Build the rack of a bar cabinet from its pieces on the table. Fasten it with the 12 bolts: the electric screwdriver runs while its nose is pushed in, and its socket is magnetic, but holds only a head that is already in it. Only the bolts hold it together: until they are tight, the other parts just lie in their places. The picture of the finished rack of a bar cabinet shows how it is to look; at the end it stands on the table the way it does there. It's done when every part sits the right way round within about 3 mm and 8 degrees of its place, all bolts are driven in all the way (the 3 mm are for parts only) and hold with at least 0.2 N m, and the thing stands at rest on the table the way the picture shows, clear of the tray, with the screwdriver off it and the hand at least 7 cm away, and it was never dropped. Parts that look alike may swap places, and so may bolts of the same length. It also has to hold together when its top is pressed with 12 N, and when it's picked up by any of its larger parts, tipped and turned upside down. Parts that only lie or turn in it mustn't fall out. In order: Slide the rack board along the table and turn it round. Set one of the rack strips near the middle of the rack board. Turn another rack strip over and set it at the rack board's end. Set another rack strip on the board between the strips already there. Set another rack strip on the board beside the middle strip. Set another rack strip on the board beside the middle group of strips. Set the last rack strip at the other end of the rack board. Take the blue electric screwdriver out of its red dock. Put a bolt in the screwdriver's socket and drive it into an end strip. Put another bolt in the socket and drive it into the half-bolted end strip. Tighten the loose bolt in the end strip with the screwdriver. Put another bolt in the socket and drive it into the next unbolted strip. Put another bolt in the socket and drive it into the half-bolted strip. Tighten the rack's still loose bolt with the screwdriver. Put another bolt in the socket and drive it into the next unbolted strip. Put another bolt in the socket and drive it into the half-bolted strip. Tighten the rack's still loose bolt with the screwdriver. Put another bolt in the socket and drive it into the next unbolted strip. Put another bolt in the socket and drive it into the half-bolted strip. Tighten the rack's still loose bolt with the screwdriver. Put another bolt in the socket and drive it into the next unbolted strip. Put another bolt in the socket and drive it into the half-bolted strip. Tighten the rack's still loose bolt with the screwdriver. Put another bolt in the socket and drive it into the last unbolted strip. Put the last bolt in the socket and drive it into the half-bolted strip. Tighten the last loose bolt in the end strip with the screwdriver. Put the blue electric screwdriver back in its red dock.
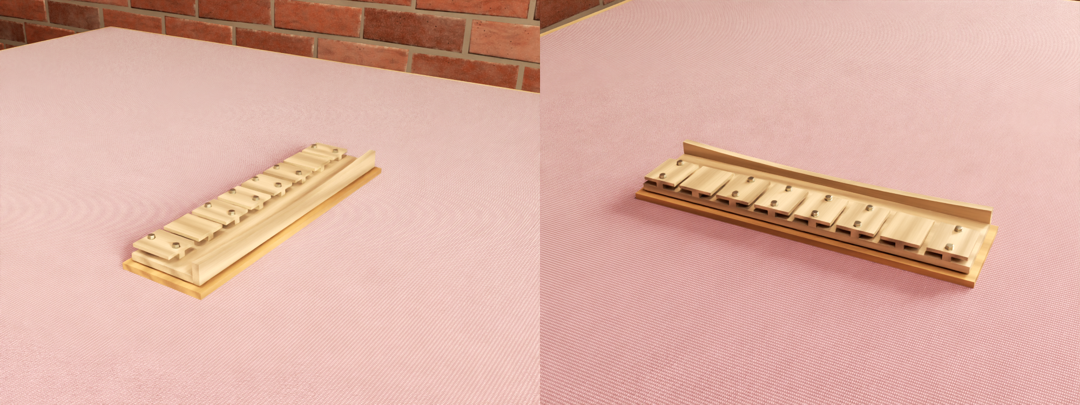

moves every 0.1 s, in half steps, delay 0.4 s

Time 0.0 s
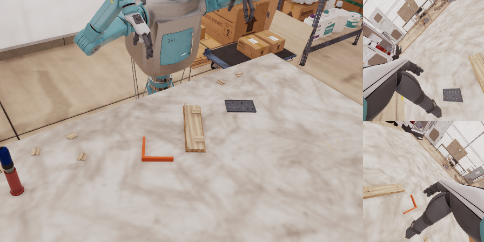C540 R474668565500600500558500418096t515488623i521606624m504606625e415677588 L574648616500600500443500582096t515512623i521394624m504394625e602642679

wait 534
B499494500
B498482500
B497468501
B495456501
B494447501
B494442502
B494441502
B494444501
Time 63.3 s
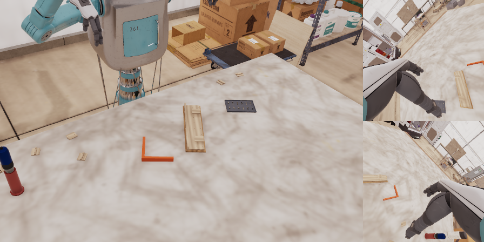C540 R432644540500600501558501419096t515488623i521606624m504606625e374653567 L531624592500600501442499581096t515512623i521394624m504394625e551620658

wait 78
R503504502t500502500i500499500m500499500
R511510504498496499500t500506502i500496501m500498500e491500504
R523522508498490499500t500512503i500492502m500494500e484500507
R535536515500484500500t500499500i500501500m500499500e481500510
R548550520500480500500
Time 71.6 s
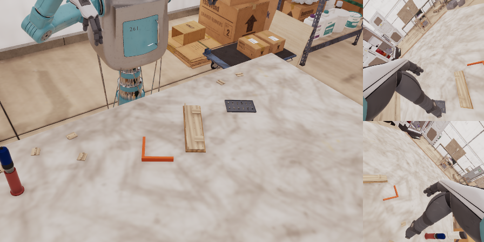C540 R432644540500600500558500419096t515488623i521606624m504606625e374653567 L531623592500600500442500581096t515512623i521394624m504394625e551620658

R558562523498478499500i500504499e491516504
R564568524499474497500
R566566525501474498500
R568566526500474500500
R567568528500476500500
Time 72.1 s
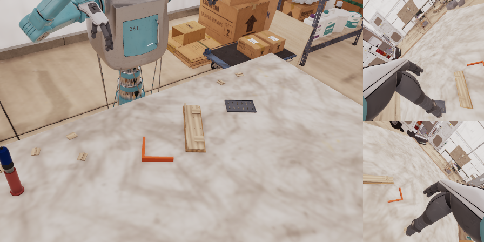C540 R440653544500600499568499427096t515491624i521604625m504604625e371653568 L531623593500600500442500581096t515512623i521394624m504394625e551620658

R567568528500476500500
R566568530501476503500
R566568530501476503500
R570568527501478503500
R570568527501478503500
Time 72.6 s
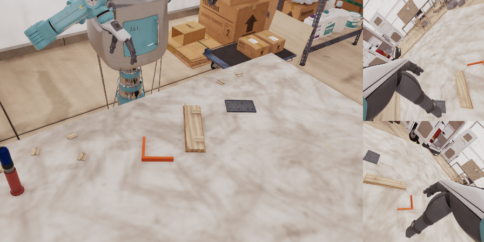C540 R458671551500600499583500444096t515489624i521604625m504604625e375660566 L531623593500600500442500581096t515512623i521394624m504394625e551620658

R569570529501478503500
R568572531501478503500
R567570528502478501500
R568568526502478501500
R567568528500478500500
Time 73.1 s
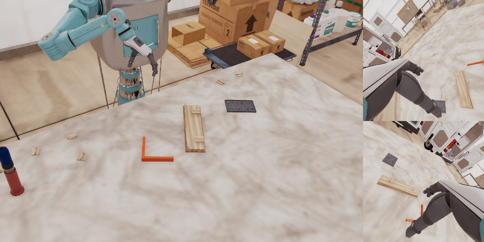C540 R476689559497600500593503463096t515489624i521604625m504604625e388670563 L531623592500600501442500581096t515512623i521394624m504394625e551620658

R567568528499478497500
R565568527500478496500
R563566526500478496500
R562566525500480496500
R562564525500484496500
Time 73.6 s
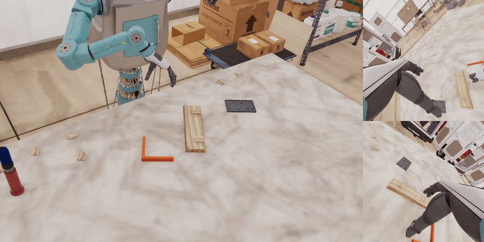C540 R494708567495600500598505483096t515489624i521604625m504604625e402680563 L531623592500600501442500581096t515512623i521394624m504394625e551620658

R558560523500488496500
R552554522500492496500
R546550521
R545546518
R545548518
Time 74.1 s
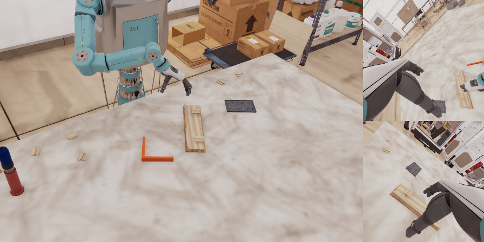C540 R511725574498600500600502501096t515489624i521604625m504604625e416689567 L531623592500600501442500581096t515512623i521394624m504394625e551620658

R543548517
R541544516
R538544514
R532544513
R522542510e520504513
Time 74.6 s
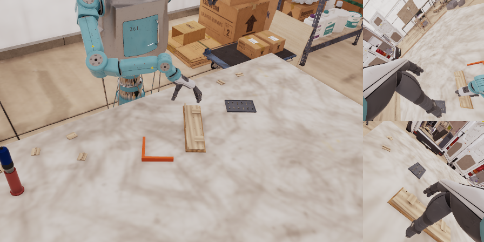C540 R523739579500600501600500503096t515489624i521604625m504604625e427695573 L531623592500600501442500581096t515512623i521394624m504394625e551620658

R510540506
R504538500
R502534501
R500526500
R500518500
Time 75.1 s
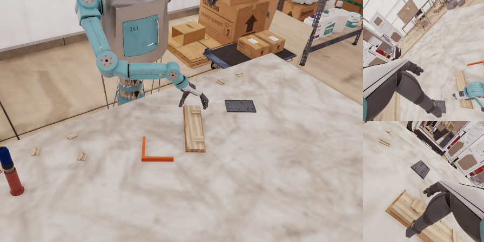C540 R532750582500600500600500503096t515489624i521604625m504604625e436698579 L531623592500600500442500581096t515512623i521394624m504394625e551620658

R501512498
hold
hold
hold
hold
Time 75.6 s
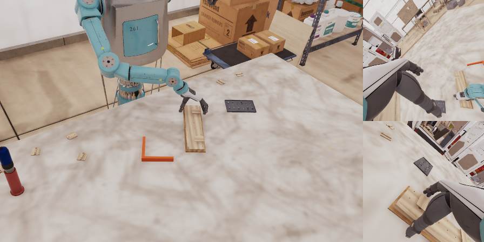C540 R532757582500600500600500503096t515489624i521604625m504604625e437700582 L531623592500600501442500581096t515512623i521394624m504394625e551620658

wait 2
Rt500507501i500495501m500495500
hold
Rt500506500i500494500m500495500
Rt500504500i500496500m500495500
Rt500504500i500496500m500495500
Rt500505500i500495500m500495500
Rt500505500m500495500
Rt500505500i500496500m500495500
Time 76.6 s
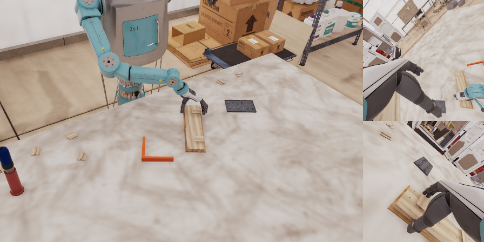C540 R532758582500600500600500503088t515496625i521599626m504599625e437700582 L531623592500600500442500581096t515512623i521394624m504394625e551620658

Rt500505500i500496500m500495500
Rt500499500i500496500m500495500
Rt500501500i500501500m500499500
Rt500508500i500497500m500498500
Rt500517500i500492500m500496500
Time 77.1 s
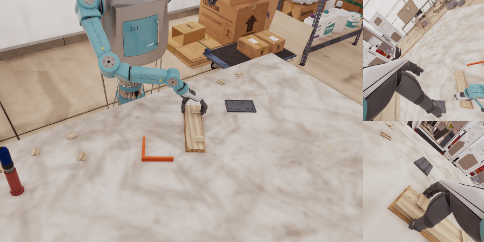C540 R532758582500600500600500503074t515503624i521592626m504592625e437700582 L531623592500600500442500581096t515512623i521394624m504394625e551620658

Rt501523499i500487500m500494499
Rt501521499m500493499
Rt501522499i500487500m500491499
hold
hold
Ri499487500
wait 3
R496500503500498500500
R491498504500494500500
R484498507500488500500
R480500512498484499500
R473500515500478500500
R471498516500472500500
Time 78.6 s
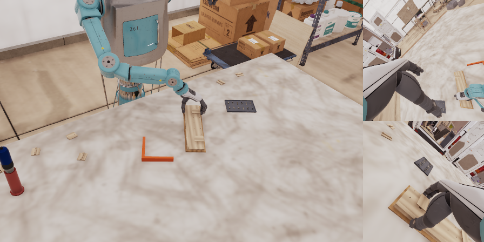C540 R532758582500600500600500504069t515505625i521589625m504589625e437700582 L531623592500600501442500581096t515512623i521394624m504394625e551620658

R464498519500468500500m500493500
R460500523500464500500t498522499
R460500523500462500500
R461500522502462501500
R460500519502462501500m501492499
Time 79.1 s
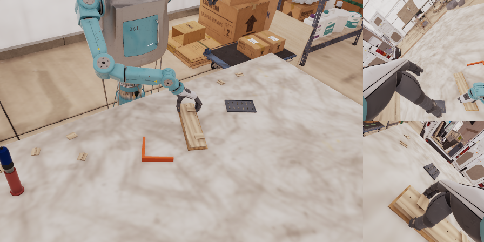C540 R525758586500600499597500523069t517505625i520589625m504589625e432701579 L531623592500600500442500581096t515512623i521394624m504394625e551620658

R458500518502462501500
R460500514500462500500
R463500514500462500500t498522498i501487500e490492490
R464500512502462501500m501493499
R463500509502462501500t497522498
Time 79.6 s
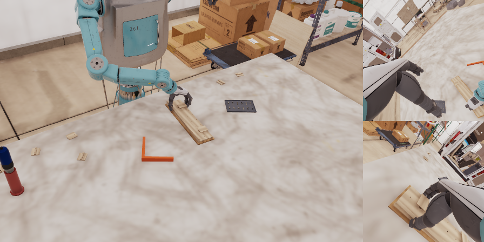C540 R514758591500600500584500554069t516505625i520589625m504589626e425700577 L531623592500600500442500581096t515512623i521394624m504394625e551620658

R465500510500462500500
R466500508500462500500
R471500507500466500500
R476500505500472500500m500492499
R484500505501476503500
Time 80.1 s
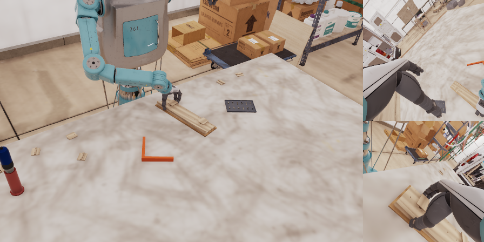C540 R504758594501600500561500579069t516505625i521589625m504589625e422699575 L531623592500600501442500581096t515512623i521394624m504394625e551620658

R486502504501480503500
R491502504500488500500
R492502502500492500500
Rt499521499
hold
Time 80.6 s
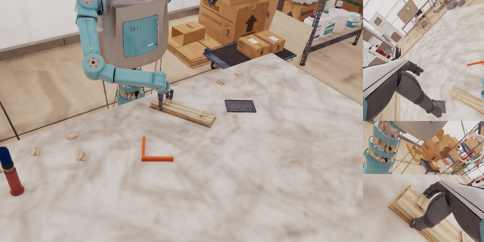C540 R497758596500600500538500592069t515505624i521589625m504589625e422698574 L531623592500600500442500581096t515512623i521394624m504394625e551620658

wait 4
Rt499519499i500488500m500493500
Rt500509500i500495500m500497500
Rt500499500i500501500m500501500
Rt500499500
Rt500498500i500501500m500502500
Rt500498500i500502500m500502500
R500500500t500496500i500504500m500504500
Rt500491500i500508500m500509500
Rt500489499i501511499m500512500
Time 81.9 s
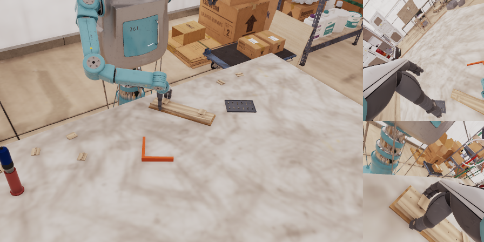C540 R496758596500600500534500594074t515503624i520591625m504591625e422698574 L531623592500600500442500581096t515512623i521394624m504394625e551620658

Rt501491499
hold
Ri500501500
hold
hold
hold
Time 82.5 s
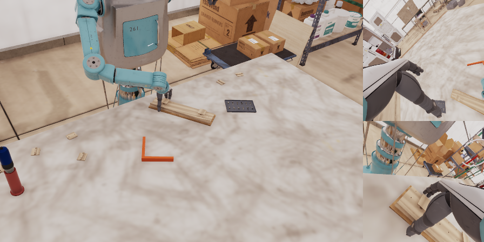C540 R496758596500600500534500594096t515490624i521604624m504604625e422698574 L531623592500600500442500581096t515512623i521394624m504394625e551620658

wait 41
R500498500
R499490502
R499482502
R500470500
R500456500
R500450500
R500454500
R498464499e500480488
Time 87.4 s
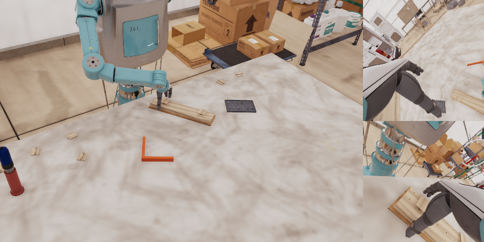C540 R496755596500600500534500594096t515489623i521604625m504604625e422698574 L531623592500600500442500581096t515512623i521394624m504394625e551620658

R501474498
R503486499
hold
hold
hold
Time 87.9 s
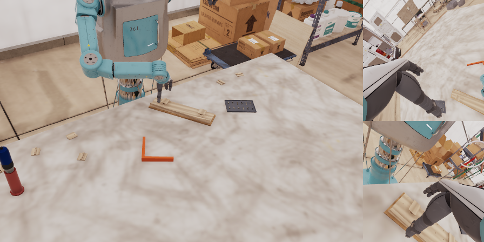C540 R496744596500600500534500594096t515489623i521604625m504604625e421693571 L531623592500600500442500581096t515512623i521394624m504394625e551620658

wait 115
Lm500501500
R497500498499504497500 L500508500499504502500t500497501i500502501
R494498494498508495500 L501518498500512504500t500493502i500504501m500503500e517512507
R489496491498514487500 L506538497502522508500t500488503i500507502m500504501e531520517
R482494488496522479500 L511558492503532515500t500501500i500499500m500501500e545532527
R476494482494532474500 L512578491503542520500m500499500
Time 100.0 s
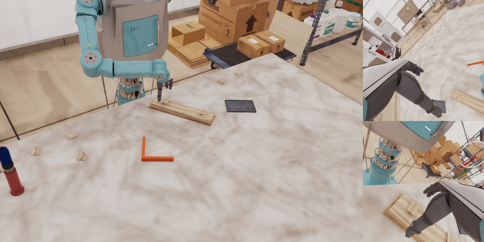C540 R496743596500600500534500594096t515489623i521604625m504604625e421692570 L531623592500600500442500581096t515512623i521394624m504394625e551620658

R471494477494538469500 L511592488502550522500e553578520
R470492476494542469500e393504512 L510598485499550522500
R469492478494544469500 L510598487496546520500
R469494478497546473500 L512602486495542518500
R471488477497548476500 L512598486492538514500
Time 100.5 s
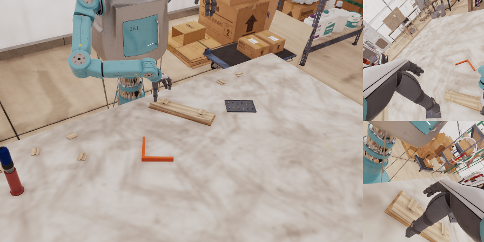C540 R493742593514599496549497587096t515489623i521604625m504604625e407693569 L532635591490599503463494593096t515507624i521397625m504396626e560628662

R470490479500548479500 L510602490491532511500
R471490477503550481500 L510602490490528506500
R472490476508550486500 L510602487490524501500
R474490477511550488500 L510602487489520499500
R475492475515550490500 L508602490488516493500
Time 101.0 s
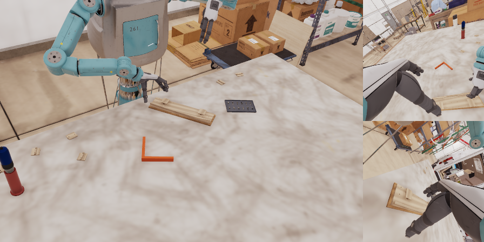C540 R486739586534592481578484560096t516489623i521604625m504604625e381694574 L535662588476597507505494600096t515510624i521396625m504396625e569652666

R476492473520550493500 L508602493488514489500
R476490473524548495500 L507602492490512485500
R476492473526546494500 L506602490491510483500
R477492476531544494500 L505600487490508481500e494536510
R479490477534542496500 L505598487492506482500
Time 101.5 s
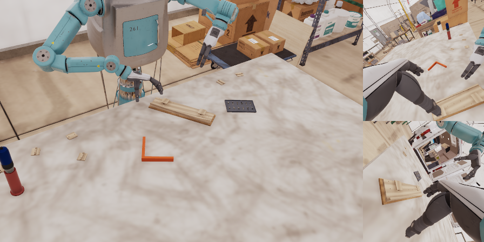C540 R479737580535590473593469518096t516489623i521604625m504604625e368698585 L537689585476597502526504596096t515510624i521396625m504396625e570671671

R480490475536540497500 L506592490493504484500
R480492475536540497500 L504586489495504488500
R480492475538538498500 L503580490498502492500
R480494475540536497500 L505574491
R480494475539534499500 L505570491
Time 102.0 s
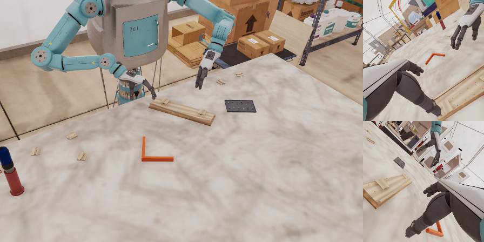C540 R472734574529594484590467471096t516489623i521604625m504604625e364703592 L539716581491600496535507593096t515510624i521396625m504396625e568683674

R480494475538534498500 L504568493
R478494474533530498500 L503564495
R476500473528522499500 L505558496
R474506472518514501500 L502552497
R470512472511508501500 L501548498
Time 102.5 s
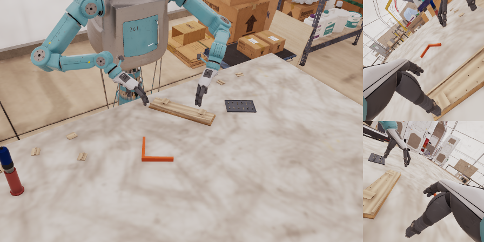C540 R467732568530595508572483433096t516489623i521604625m504604625e364703593 L541737579497600494538507592096t515510624i521396625m504396625e564691674

R469514474504504500500 L502544501
R472514476 L502536501
R479512479 L502526501
R487510486 L502516501
R492506493 L503508499
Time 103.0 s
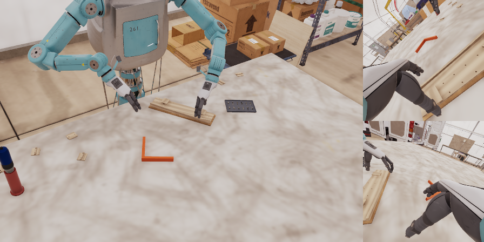C540 R461733561533591523558500419096t516489623i521604625m504604625e361700592 L542752578497600494538507592096t515510624i521396625m504396625e559697673

R497502498
hold
hold
hold
hold
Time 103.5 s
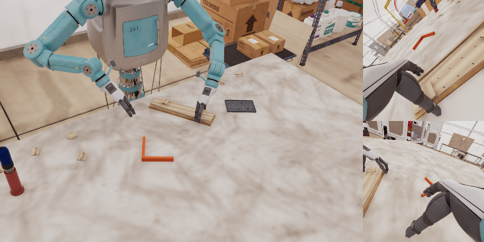C540 R456735556533591523558500419096t516489623i521604625m504604625e358696593 L542759578497600493537507592096t515510624i521396625m504396625e557700673

hold
Lt500494501i500505501m500503500
Lt500493501i500506501m500505500
Lt500494500i500506500
Lt500496500i500504500m500505500
Lt500496500i500504500m500505500
Lt500495500i500505500m500505500
Lt500495500m500505500
Lt500495500i500504500m500505500
Lt500495500i500504500m500505500
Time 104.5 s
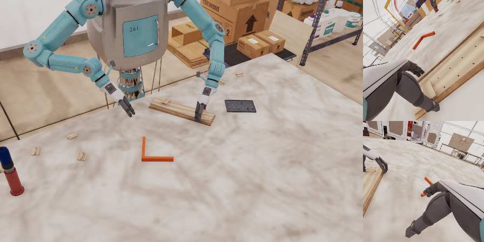C540 R456735556533591523558500419096t516489623i521604625m504604625e358696593 L542759578497600493537507592085t515503624i521403626m504401625e557700673

Lt499500500i500504500m500505500
Lt500501500i500499500m500505500
Lt500492500i500504500m500502499
Lt501480499i500510500m500504499
Lt501470498i500517500m500507499
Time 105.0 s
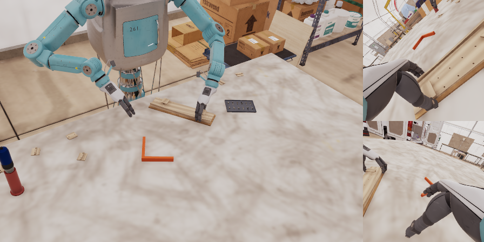C540 R456735556533591523558500419096t516489623i521604625m504604625e358696593 L542758578497600493537507592073t515498624i521410625m504410625e557700673

L498500499i500517500m500509500
L498500499t501471497i499519499m500511499
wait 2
L500500500500498500500t502471497
L499500502500496500500
L500498504500492500500
L500498509500486500500e510496515
L499498513500480500500
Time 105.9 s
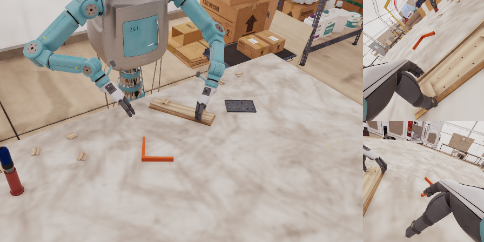C540 R456735556533591523558500419096t516489623i521604625m504604625e358696593 L542759578497600494537507593069t515495624i521411625m504411625e557700673

L497496517498476499500t504471497
L496498520500470500500
L496500523500466500500
L496500523500464500500
L494500524500464500500t504471497
